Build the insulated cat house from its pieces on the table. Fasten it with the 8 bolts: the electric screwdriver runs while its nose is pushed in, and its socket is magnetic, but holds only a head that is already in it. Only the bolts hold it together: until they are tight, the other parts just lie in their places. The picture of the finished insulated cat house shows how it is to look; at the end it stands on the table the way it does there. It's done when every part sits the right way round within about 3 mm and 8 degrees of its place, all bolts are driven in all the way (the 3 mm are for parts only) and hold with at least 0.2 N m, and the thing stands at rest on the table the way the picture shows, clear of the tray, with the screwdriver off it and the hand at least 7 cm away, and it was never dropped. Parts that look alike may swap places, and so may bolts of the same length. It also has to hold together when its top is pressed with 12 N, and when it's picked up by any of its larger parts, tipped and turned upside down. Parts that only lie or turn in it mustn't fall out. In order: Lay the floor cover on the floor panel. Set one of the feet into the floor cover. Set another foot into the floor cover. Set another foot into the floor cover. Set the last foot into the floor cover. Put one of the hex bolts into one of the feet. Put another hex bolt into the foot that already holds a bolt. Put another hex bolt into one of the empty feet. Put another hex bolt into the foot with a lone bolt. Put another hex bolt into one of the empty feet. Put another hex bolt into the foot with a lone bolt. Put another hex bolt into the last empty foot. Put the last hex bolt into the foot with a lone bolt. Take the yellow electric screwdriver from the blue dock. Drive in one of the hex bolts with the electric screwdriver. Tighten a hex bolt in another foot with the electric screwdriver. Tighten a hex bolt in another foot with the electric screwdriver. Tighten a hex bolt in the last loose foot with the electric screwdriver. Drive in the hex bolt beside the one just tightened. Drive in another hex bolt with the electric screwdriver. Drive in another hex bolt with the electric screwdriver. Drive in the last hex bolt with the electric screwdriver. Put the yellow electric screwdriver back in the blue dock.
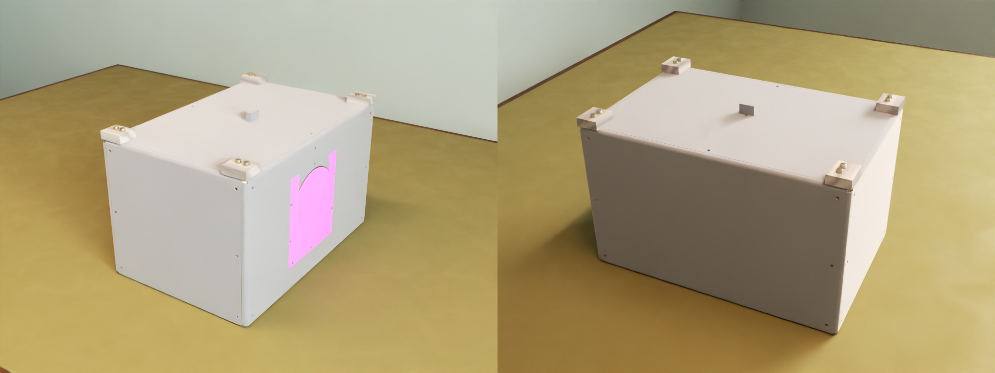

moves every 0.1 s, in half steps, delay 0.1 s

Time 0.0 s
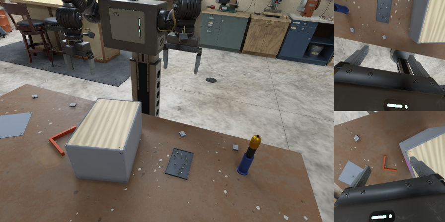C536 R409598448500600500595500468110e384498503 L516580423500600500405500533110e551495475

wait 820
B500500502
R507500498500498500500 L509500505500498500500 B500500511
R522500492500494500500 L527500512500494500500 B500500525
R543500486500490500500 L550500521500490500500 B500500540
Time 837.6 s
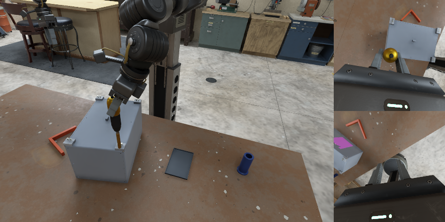C536 R357586500513597480427522564039e329507570 L464585361454588507515499599034e511518421

L502486501
L502484501
L502486501
L502488504
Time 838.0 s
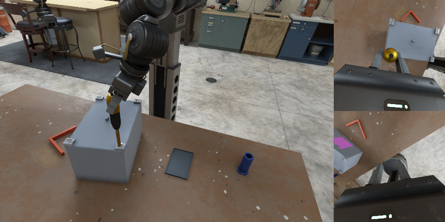C536 R357586500513597480427522564039e329507570 L464583361454589507515500599034e511516421

L503492505
L504496508
L505498512
L507500511
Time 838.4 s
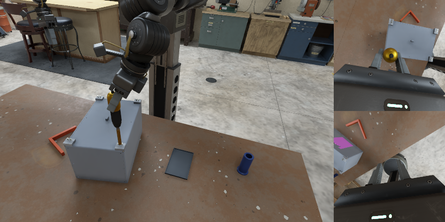C536 R357586500513597480427522564039e329507570 L465582362454589507515500599034e514515420

L507500511
L504502508
L502502504
hold
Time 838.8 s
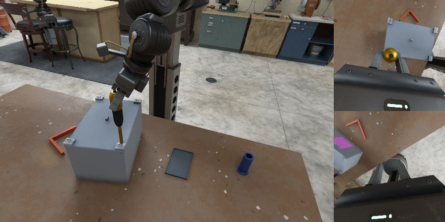C536 R357586500513597480427522564039e329507570 L466583363454588507515500599034e517515420

L500500500
hold
hold
L500498503
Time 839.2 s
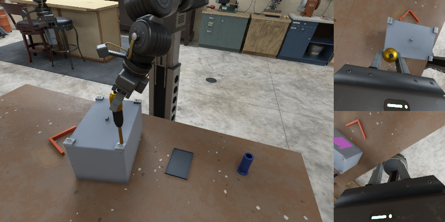C536 R357586500513597480427522564039e329507570 L466583363454589507515499599034e517515420

L500500503
hold
L500500500
L500502500
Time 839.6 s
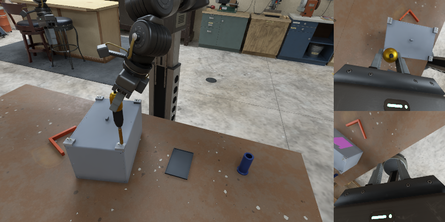C536 R357586500513597480427522564039e329507570 L466583363454588507515500599034e517515420

L500498500
hold
hold
hold
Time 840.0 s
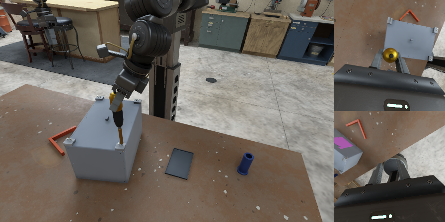C536 R357586500513597480427522564039e329507570 L466583363454588507515499599034e517515420

hold
hold
hold
hold
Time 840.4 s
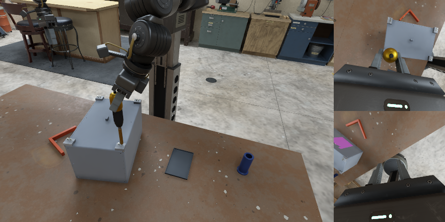C536 R357586500513597480427522564039e329507570 L466583363454589507515500599034e517515420

hold
hold
hold
hold
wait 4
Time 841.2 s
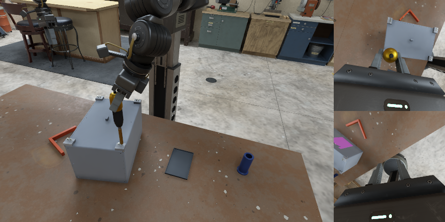C536 R357586500513597480427522564039e329507570 L466583363454588507515499599034e517515420

hold
hold
hold
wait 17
L502500501500490500500
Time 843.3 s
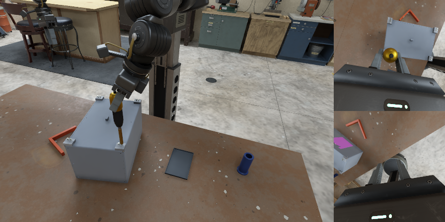C536 R357586500513597480427522564039e329507570 L466583363454588507515499599034e517515420

L500502500500474500500e566506490
L501502498500464500500
L504502498499460502500
L503498497500460503500
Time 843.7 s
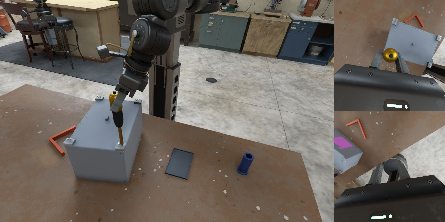C536 R357586500513597480427523564039e330507570 L465584363454589496492500600034e531517418

L501498498502462501500
L499498502500484500500
L499498502500514500500
L499498502500534500500
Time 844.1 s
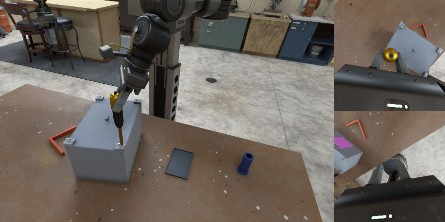C536 R357586500513597480427522564039e330507570 L466584363454588491481500598034e535519418

L499498502500540500500
L499500504500540500500
L499500504500538500500e421486510
L500498503498526499500
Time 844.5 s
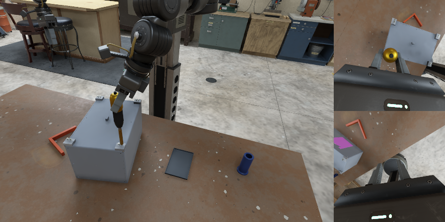C536 R358586500513597480427522564039e330507570 L466584363453588505509500600034e521516419

L499498502498512499500
hold
hold
hold
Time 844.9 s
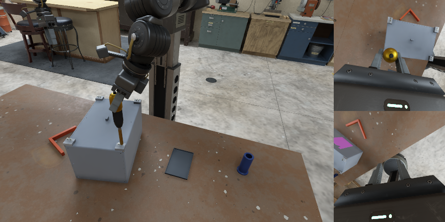C536 R357586500513597480427522564039e330507570 L465584363454589507515500599034e518515420

hold
hold
hold
hold
